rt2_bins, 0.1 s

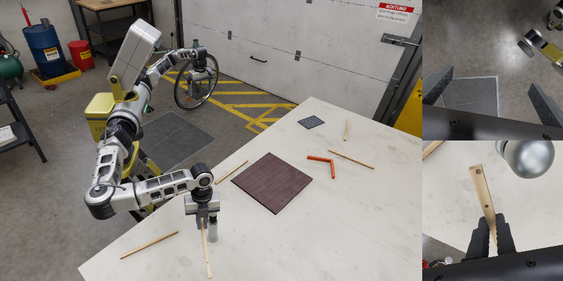R 377 -471 214, 0 -17 -98, 98 17 -3, 11. L 340 287 309, 0 1 -100, -86 -51 0, 110. Base. Camera 414 -993 1011, -1 77 -63, 100 1 0

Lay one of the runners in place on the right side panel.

0 125 143 137 129 128 133 255 128 128 128 128 128 128 0 128 128 128
